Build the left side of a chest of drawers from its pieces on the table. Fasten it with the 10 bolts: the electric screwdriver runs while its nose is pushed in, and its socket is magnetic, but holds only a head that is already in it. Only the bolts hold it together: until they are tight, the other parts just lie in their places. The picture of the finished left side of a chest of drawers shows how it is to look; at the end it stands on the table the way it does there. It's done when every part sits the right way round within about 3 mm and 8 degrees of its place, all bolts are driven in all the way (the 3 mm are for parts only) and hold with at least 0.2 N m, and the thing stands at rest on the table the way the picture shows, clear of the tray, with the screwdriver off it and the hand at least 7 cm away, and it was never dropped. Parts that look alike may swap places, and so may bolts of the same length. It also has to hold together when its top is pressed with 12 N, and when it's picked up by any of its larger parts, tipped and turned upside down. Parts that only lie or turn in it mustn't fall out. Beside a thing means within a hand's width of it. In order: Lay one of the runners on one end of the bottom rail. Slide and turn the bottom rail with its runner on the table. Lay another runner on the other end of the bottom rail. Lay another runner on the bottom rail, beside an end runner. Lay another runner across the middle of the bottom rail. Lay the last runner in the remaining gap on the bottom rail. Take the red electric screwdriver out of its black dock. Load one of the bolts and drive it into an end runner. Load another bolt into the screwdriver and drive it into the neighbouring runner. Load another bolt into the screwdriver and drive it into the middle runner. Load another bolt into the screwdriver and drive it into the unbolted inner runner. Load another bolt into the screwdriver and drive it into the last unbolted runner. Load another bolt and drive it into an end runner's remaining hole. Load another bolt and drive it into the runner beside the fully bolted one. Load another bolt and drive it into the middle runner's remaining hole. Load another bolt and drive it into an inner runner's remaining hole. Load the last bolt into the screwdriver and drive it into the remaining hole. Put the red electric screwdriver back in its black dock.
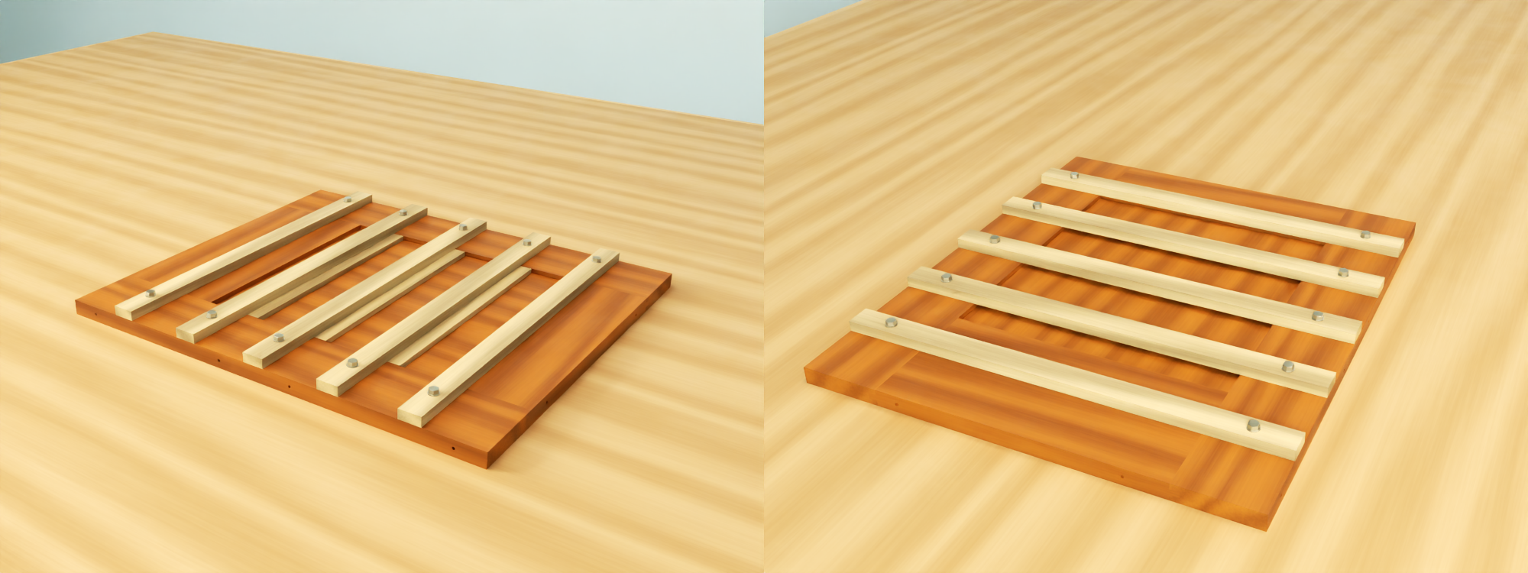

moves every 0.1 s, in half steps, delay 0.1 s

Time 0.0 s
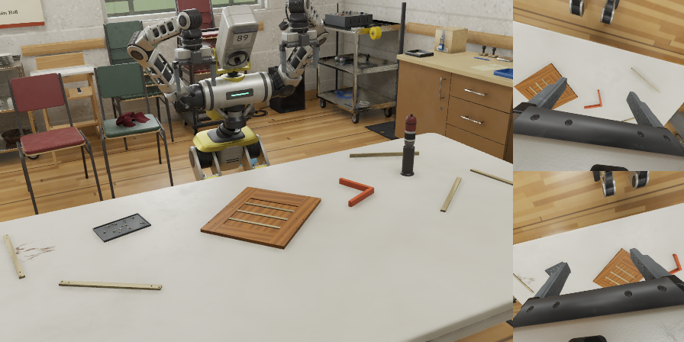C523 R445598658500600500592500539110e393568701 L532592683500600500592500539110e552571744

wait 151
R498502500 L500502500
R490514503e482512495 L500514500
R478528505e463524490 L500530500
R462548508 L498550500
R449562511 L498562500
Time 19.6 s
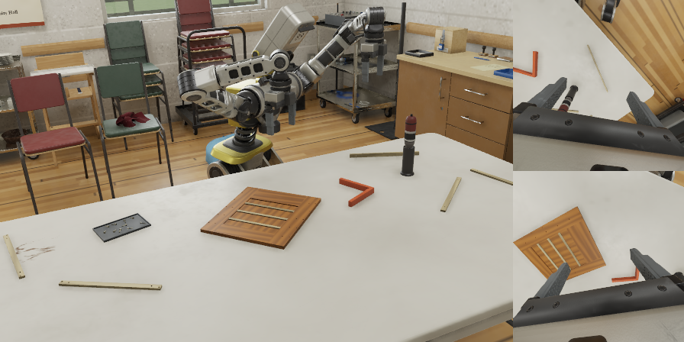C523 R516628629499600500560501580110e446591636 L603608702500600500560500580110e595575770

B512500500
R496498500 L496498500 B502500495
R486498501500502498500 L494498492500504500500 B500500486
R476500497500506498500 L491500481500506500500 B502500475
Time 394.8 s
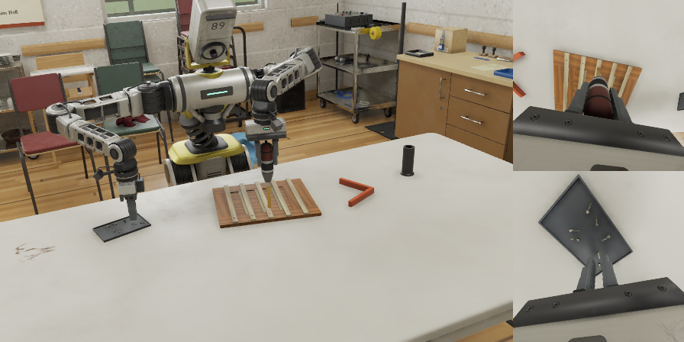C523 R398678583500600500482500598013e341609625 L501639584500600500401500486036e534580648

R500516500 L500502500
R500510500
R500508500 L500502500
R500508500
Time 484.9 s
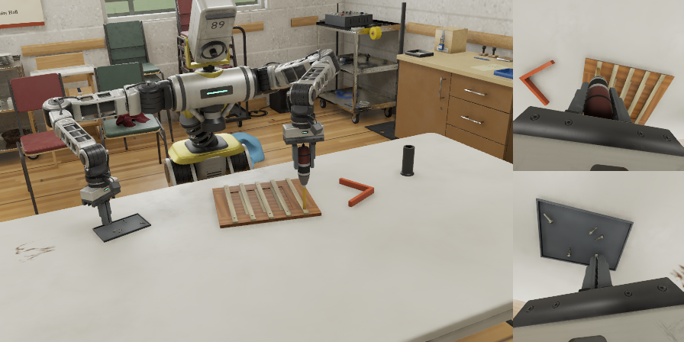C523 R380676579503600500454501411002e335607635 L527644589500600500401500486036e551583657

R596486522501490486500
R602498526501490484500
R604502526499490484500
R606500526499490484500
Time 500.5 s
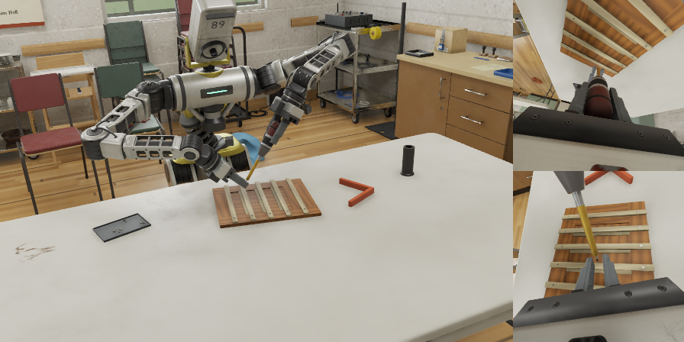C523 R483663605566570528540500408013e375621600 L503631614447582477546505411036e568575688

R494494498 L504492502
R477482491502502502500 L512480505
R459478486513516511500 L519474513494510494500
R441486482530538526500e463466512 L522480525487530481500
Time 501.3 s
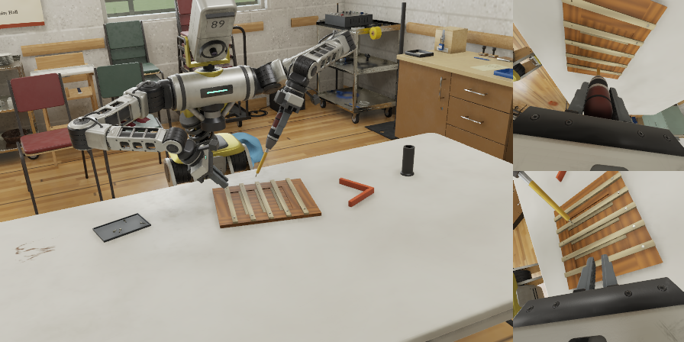C523 R464660599556579524491534407013e363613604 L509627622458589482509484402036e570574693

R431510482538574540500 L516500535484564469500
R431510480534576538500 L516500535486566471500
R431510480532576536500 L516500535488566471500e496494506
R431508482528578534500 L514500537490566473500
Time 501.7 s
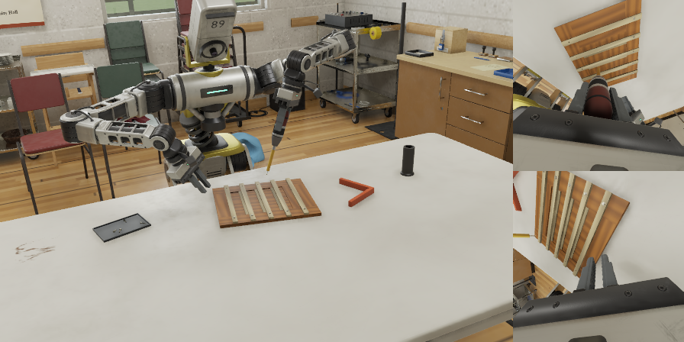C523 R449662595544588518434545441013e356609609 L512627629473596488456477413036e570573694

R429508482526580533500e473484522 L514500535494568474500
R431508482524582533500 L516500535497570476500
R431508480520584531500 L516502535499568476500
R429508480516584531500 L514504535503566478500
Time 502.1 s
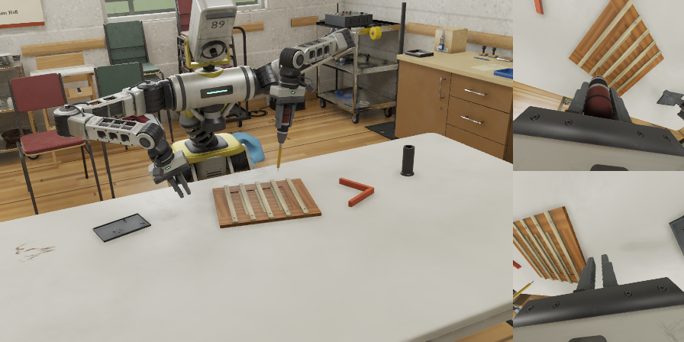C523 R434664591531594513405531500013e350607614 L516628637488599494415487448036e570573695

R429506482514584529500 L512514529505558482500e496498496
R431508482512586527500 L509534519503542488500
R431508482508588526500 L505544512502524494500
R431508480503588524500 L502536506
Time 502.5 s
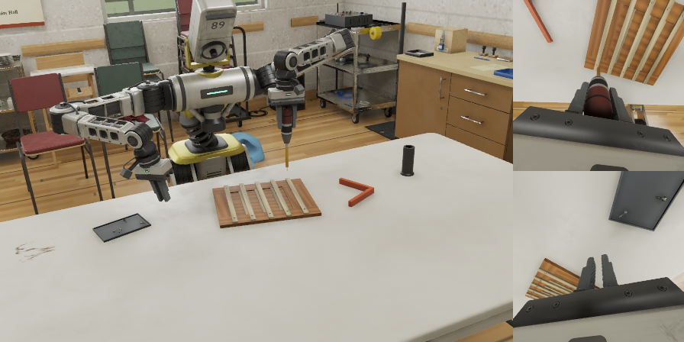C523 R418666587516598507421509561013e346607619 L518633643500600499401499484036e570574694

R431510480501586522500 L500524502
R433516482499582522500 L500510500500500500500
R447524487497566518500 L500500500
R472534494496536508500e496498504
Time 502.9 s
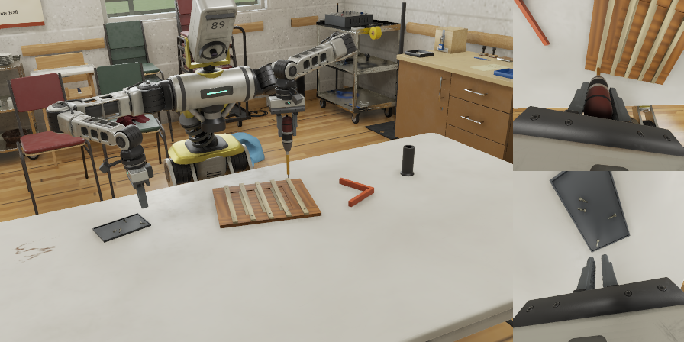C523 R404669583502600501472500596013e342607623 L518638643500600499401500486036e570576693

R490532499498512502500
hold
R502504500500500500500
hold
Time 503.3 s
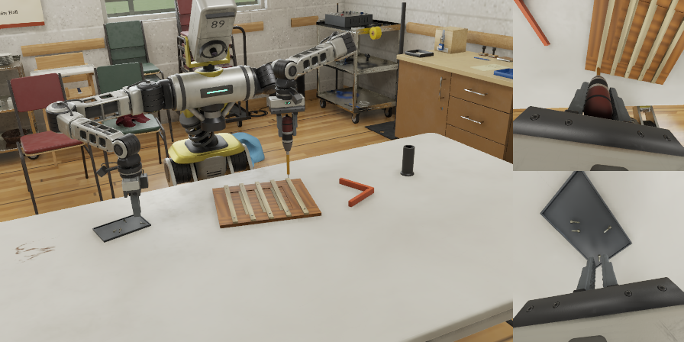C523 R401674582500600500482500598013e342607623 L518638643500600499401500486036e570575693

hold
hold
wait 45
R500512500 L500502498
R502524502500498500500 L500506496
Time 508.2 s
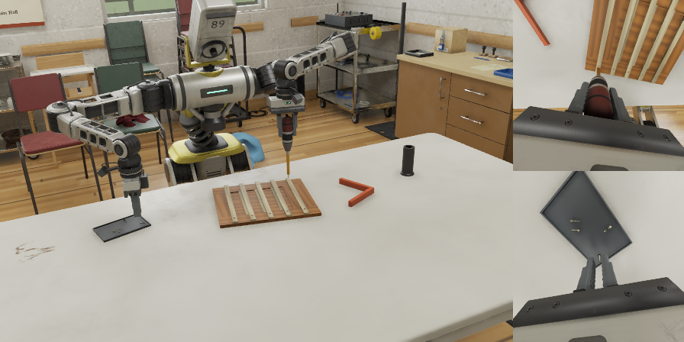C523 R401675582500600500482500598013e343607623 L518638643500600499401500486036e570575693

R504528502 L500506496
R504524500500498502500 L502504498
R502518500
R502512500 L500502500
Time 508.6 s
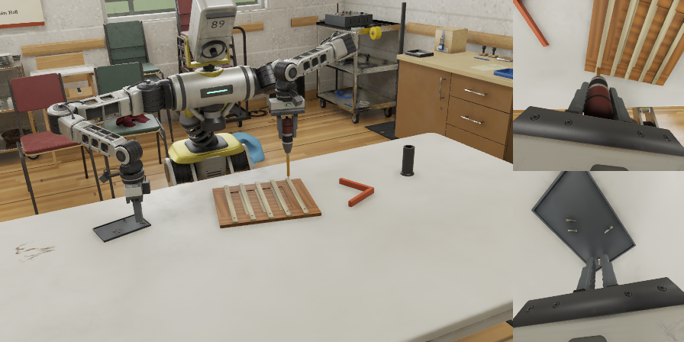C523 R402680582499600500481500598013e344608621 L518640643500600499401500486036e570576692

R500508500 L500502500
R500508500
R500508500 L500500500
R500506500 L500502500
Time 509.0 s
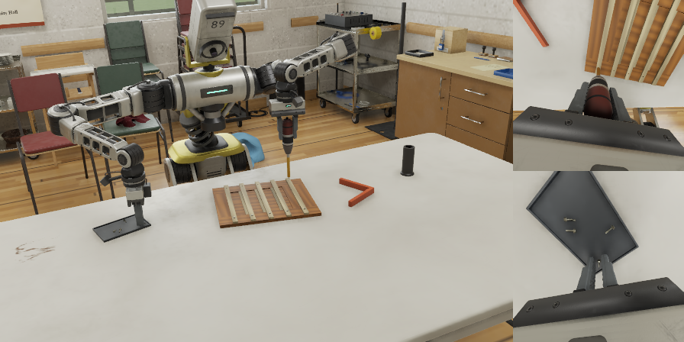C523 R402682582499600500481500598013e344609621 L518640642500600499401500486036e571576692

R500504500
R500504500 L500500500
L500500500
R500506500 L500502500
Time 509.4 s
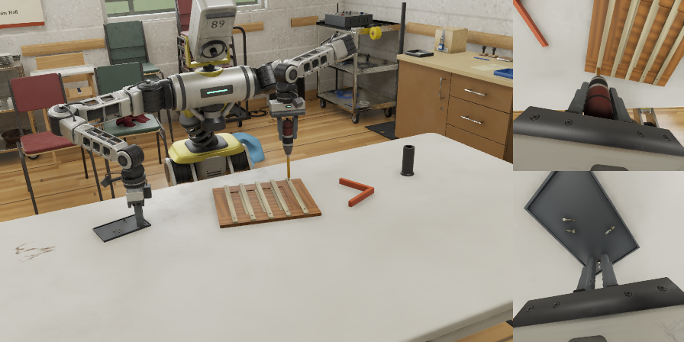C523 R402682582499600500481500598013e344609621 L518641643500600499401500486036e571576692

hold
L500498500500500498500
R500506500502500500487
hold
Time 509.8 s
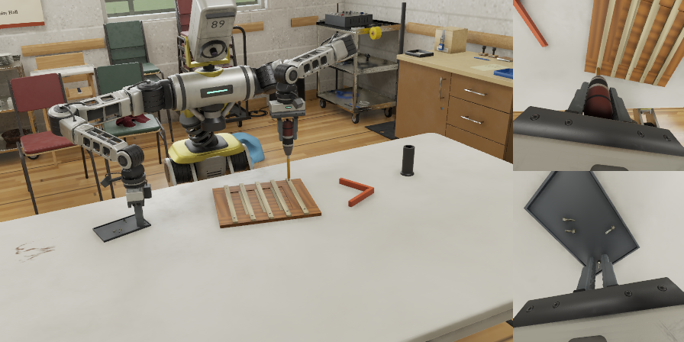C523 R402682582499600500481500598010e344609621 L518641643500600499401500486036e571576692

R500506500500500500500
hold
hold
hold
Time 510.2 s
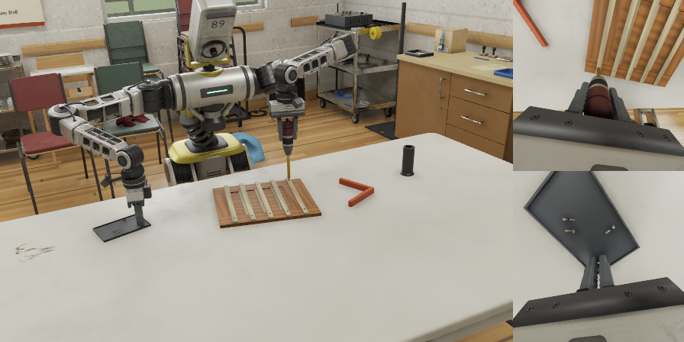C523 R402682582500600500481500598006e344609621 L518641643500600499401500486036e571576692

hold
hold
hold
hold
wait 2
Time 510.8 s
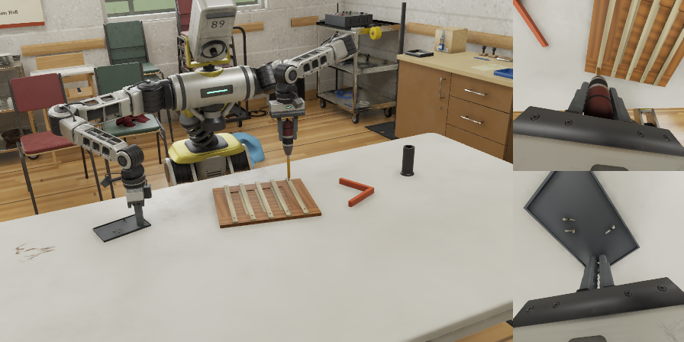C523 R402682582500600500481500598006e344609621 L518641643500600499401500486036e571576692

hold
hold
hold
hold
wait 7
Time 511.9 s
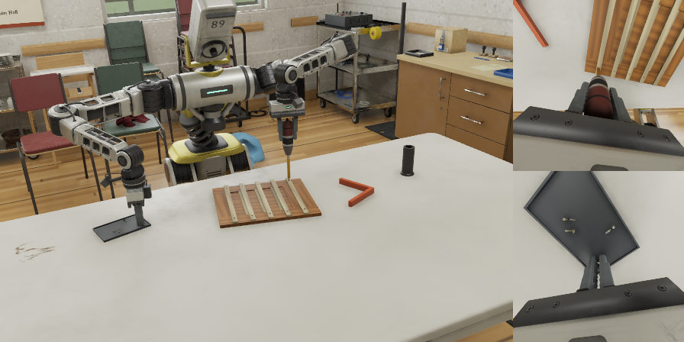C523 R402682582500600500481500598006e344609621 L518641643500600499401500486036e571576692

hold
hold
hold
hold
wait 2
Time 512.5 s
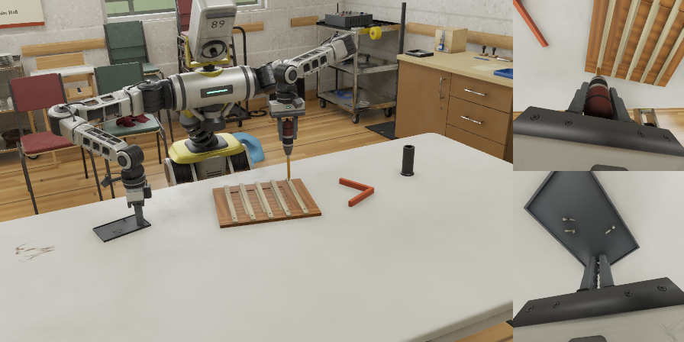C523 R402682582500600500481500598006e344609621 L518641643500600499401500486036e571576692

hold
hold
hold
hold
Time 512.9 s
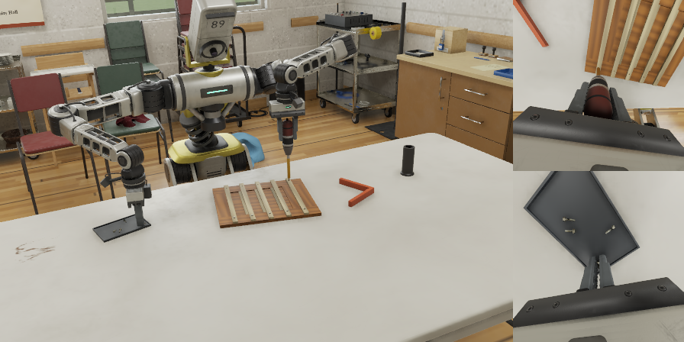C523 R402682582500600500481500598006e344609621 L518641643500600499401500486036e571576692

hold
hold
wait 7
R498504500
R490502499 L500502498
